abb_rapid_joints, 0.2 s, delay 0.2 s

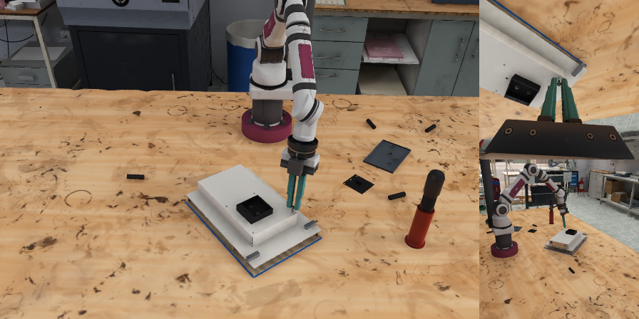R joints -9 40 94 -19 44 28, 471 58 90, 16 -6 -98, 41 91 2, 8. Camera 1276 -46 815, -80 -3 -60, -4 100 0
MoveAbsJ [-9.4,39.6,94.2,-19.0,43.7,28.2], vmax, fine, tool0;
g_MoveTo 8.3;

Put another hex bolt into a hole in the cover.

MoveAbsJ [-9.1,40.4,93.9,-18.8,43.1,28.1], vmax, fine, tool0;
g_MoveTo 5.3;
